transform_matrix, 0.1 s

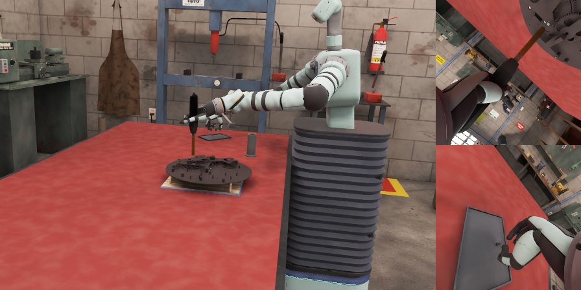R 585 -165 28, 0 0 -100, 99 12 1, 6, tips 15 26 90, 15 53 92, 5 37 62. L 566 528 215, 49 85 -16, -82 52 24, 0, tips 20 -59 96, 16 -61 105, 4 -33 103. Base. Camera 225 1936 501, 15 -96 -25, -98 -17 5
right matrix: -0.122 0.993 0.005 0.585 0.993 0.122 0.002 -0.165 0.001 0.005 -1.000 0.028; gripper: 0.006; thumb: 0.015 0.026 0.090; index: 0.015 0.053 0.092; middle: 0.005 0.037 0.062
left matrix: -0.291 -0.819 0.494 0.566 -0.010 0.519 0.855 0.528 -0.957 0.244 -0.159 0.215; gripper: 0.000; thumb: 0.020 -0.059 0.096; index: 0.016 -0.061 0.105; middle: 0.004 -0.033 0.103
base: 0.000 0.000 0.000

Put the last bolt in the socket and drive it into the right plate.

right matrix: 0.113 0.994 0.004 0.584 0.994 -0.113 0.000 -0.164 0.000 0.004 -1.000 0.028
left matrix: -0.293 -0.818 0.494 0.566 -0.014 0.521 0.854 0.528 -0.956 0.243 -0.163 0.216; thumb: 0.021 -0.073 0.086; index: 0.017 -0.048 0.101; middle: 0.004 -0.031 0.101
